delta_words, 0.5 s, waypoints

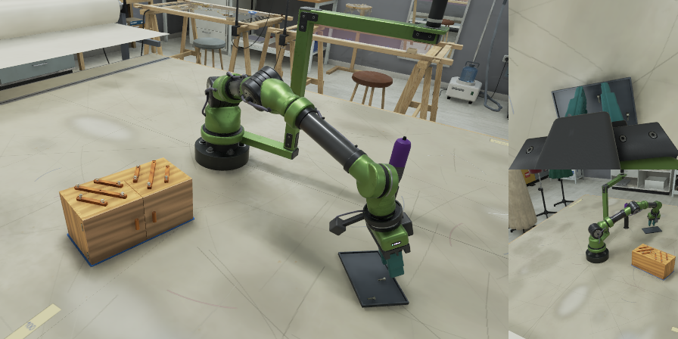R 317 544 577, 37 93 5, 12 1 -99, 26. Camera 1348, 3 51 86, 100 -6 0

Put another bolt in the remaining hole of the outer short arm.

R down 10 near 3 tipaway 0
